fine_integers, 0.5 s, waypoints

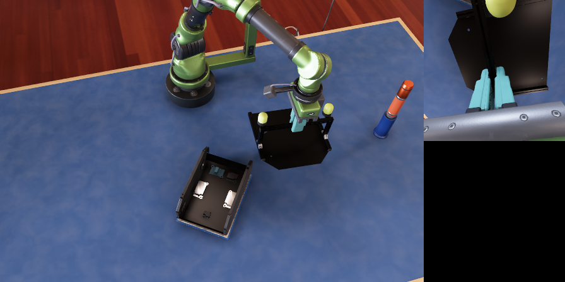R 383 205 218, -2 0 -100, -100 8 2, 10. Camera 962 -178 1086, -55 15 -82, 26 97 0
38345,20542,21778,21177,-22953,-175,974

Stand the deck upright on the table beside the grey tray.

35277,26772,20399,26440,-16614,-174,0
